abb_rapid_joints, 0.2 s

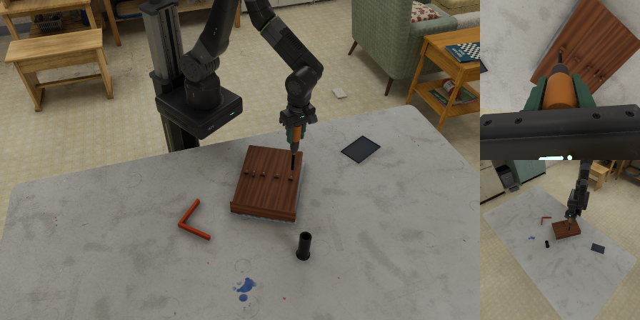R joints -7 36 88 0 56 25, 549 -11 271, 0 0 -100, -32 -95 0, 37. Torso joints 543. Base. Camera 1118 -838 1172, -50 49 -71, 72 69 -3
MoveAbsJ [-6.5,36.2,88.1,-0.1,55.6,25.0], vmax, fine, tool0;
g_MoveTo 36.8;
Set_torso [542.6];
Set_base [0.0,0.0,0.0];

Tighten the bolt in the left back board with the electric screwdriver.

MoveAbsJ [-6.5,36.0,88.1,-0.1,55.7,25.0], vmax, fine, tool0;
g_MoveTo 0.0;
Set_base [0.1,0.1,0.0];
